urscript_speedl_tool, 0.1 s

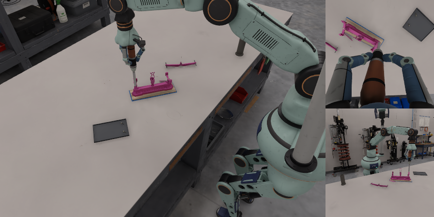R -138 608 857, 3 100 0, -96 3 -28, 22, tips 0 -26 145, 14 6 143, -14 7 143. Base. Camera 836, 0 73 69, 100 1 0

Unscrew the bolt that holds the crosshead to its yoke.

speedl(in_tool([0.014, -0.002, 0.000, 0.01, -0.06, -1.71]), a=5)
rq_move(242)
set_thumb([0.000, 0.000, 0.000])
set_index([0.000, 0.000, 0.000])
set_middle([0.000, 0.000, 0.000])
set_base([0.000, 0.000, 0.00])
